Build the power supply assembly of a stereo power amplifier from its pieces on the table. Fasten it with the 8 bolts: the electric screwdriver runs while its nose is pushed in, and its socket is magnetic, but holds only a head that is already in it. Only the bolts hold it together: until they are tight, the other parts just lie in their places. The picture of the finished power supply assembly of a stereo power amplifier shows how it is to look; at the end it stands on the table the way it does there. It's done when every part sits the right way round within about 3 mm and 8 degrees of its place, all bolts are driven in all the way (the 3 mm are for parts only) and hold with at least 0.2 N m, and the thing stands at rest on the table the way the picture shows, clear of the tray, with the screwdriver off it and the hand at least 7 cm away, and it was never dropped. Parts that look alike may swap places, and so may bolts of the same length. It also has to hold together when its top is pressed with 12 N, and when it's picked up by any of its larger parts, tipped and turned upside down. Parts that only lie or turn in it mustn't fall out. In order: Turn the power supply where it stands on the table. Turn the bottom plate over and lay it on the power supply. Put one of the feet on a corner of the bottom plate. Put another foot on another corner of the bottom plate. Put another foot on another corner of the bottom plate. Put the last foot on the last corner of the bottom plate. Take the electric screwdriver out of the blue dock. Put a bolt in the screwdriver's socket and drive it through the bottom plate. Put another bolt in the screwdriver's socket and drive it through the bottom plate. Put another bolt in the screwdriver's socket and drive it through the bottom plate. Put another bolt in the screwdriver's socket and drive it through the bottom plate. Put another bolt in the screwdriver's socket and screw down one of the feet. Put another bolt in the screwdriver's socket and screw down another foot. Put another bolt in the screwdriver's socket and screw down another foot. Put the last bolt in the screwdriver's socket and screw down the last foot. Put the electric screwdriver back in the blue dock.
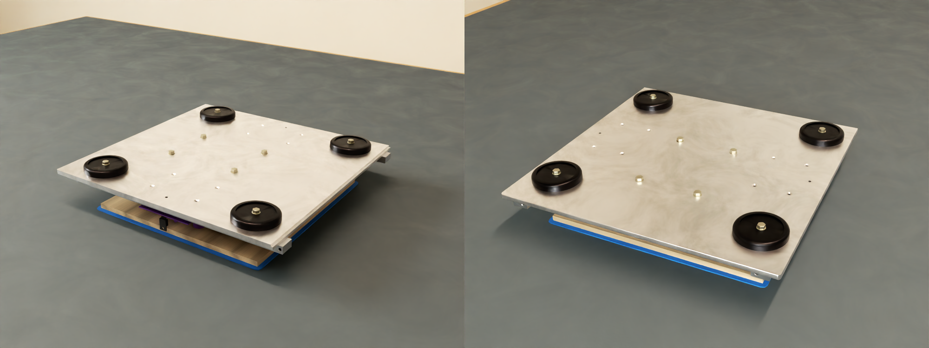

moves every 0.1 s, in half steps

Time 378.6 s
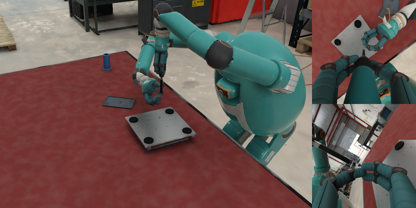C531 R506691577540499408449583477000t500496629i512503630m488503630e503668699 L507656576501600500528500596022t500520645i512481646m488481646e553615520

R500500500
hold
L499498501
hold
L500498500
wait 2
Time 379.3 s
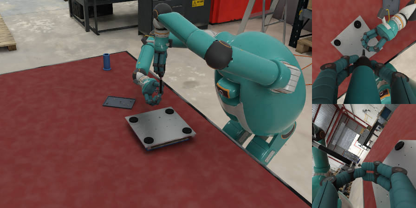C531 R506691577540500408449583477000t500496629i512503630m488503630e503668699 L507656577501600500528500596022t500520645i512481646m488480646e553615521

hold
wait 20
L496502501
L487510504
L484514504
L490514501
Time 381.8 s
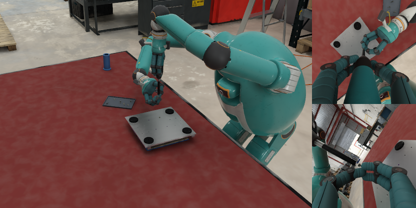C531 R506691577540500408449583477000t500496629i512503630m488503630e503668699 L505658577501600500528500596022t500520645i512481646m488480646e552616522

L497508500
L500504500
L500500500500488500500
L500500500500462500500
L500498500500434500500
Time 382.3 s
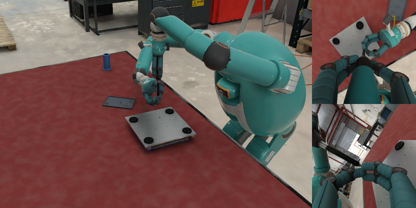C531 R506691577540500408449583477000t500496629i512503630m488503630e503668699 L504660577501600500508500600022t500520645i512481646m488481646e552617522

L500498500500410500500e510480502
L499498499500396500500
L499496499500392500500
R500498500 L499496499500390500500
L501498499500390500500
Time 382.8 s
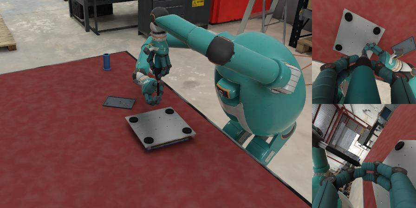C531 R506691577540500408449583477000t500496629i512503630m488503630e503668699 L504660577500600501421500561022t500520645i512481646m488481646e554612522

L501498499500390500500e514474503
L501498499500390500500
L501498499500390500500
L501498499500392500500
L501500499500392500500
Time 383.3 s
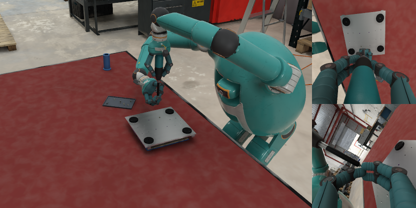C531 R506691577540500408449583477000t500496629i512503630m488503630e503668699 L504660576500600501407500463022t500520645i512481646m488480646e557606523

L503500500500396500500e514474512
L501500501500408500500
L500500500500426500500
L500500500500450500500
L500498500500478500500
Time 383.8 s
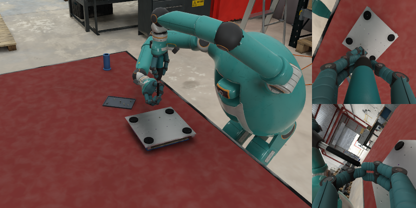C531 R506691577540500408449583477000t500496629i512503630m488503630e503669699 L504660576500600500452500412022t500520645i512481646m488481646e560601526

hold
L501496501
hold
hold
Lt500467482
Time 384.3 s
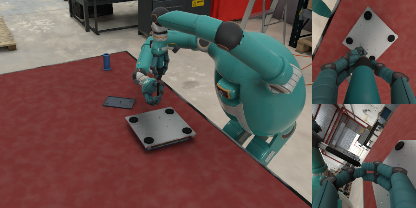C531 R506691577540500408449583477000t500496629i512503630m488503630e503669699 L505660576499600500452500412022t500520645i512481646m488481646e560600526

hold
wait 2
L500498500500514500500
L499498499500540500500
L499498499500568500500
L500500500500590500500
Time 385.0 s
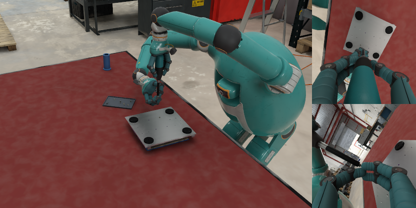C531 R506691577540500408449583477000t500496629i512503630m488503630e503668699 L504660576499600500423500437022t500520645i512481646m488480646e559603525

L500500500500604500500
L500500500500610500500e489520491
L500498500500610500500
L501498501500610500500
L500500503500608500500
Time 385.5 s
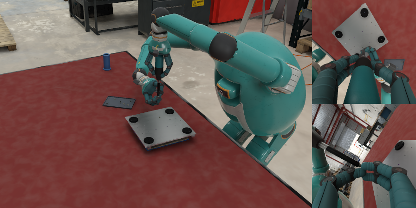C531 R506691577540500408449583477000t500496629i512503630m488503630e503668699 L504660577500600501406499534022t500520645i512481646m488480646e556609522

L499500501500608500500
L500500503499610499500
L500500503499610499500e491516503
L500500503500608500500
L501500501500604500500
